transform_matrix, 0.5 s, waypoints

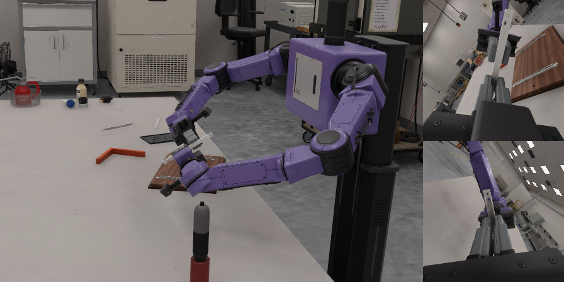R 500 77 172, 0 100 0, 50 0 87, 9. L 543 100 147, 0 -100 -1, -50 0 -87, 9. Base. Camera 872 1626 667, -25 -92 -29, -97 25 4
right matrix: -0.867 0.498 -0.001 0.500 0.000 0.002 1.000 0.077 0.498 0.867 -0.001 0.172; gripper: 0.009
left matrix: -0.868 -0.497 0.004 0.543 -0.006 0.003 -1.000 0.100 0.497 -0.868 -0.005 0.147; gripper: 0.009
base: 0.000 0.000 0.000

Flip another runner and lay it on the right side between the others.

right gripper: 0.000
left matrix: -0.867 -0.498 0.003 0.543 -0.005 0.003 -1.000 0.107 0.498 -0.867 -0.005 0.147; gripper: 0.029
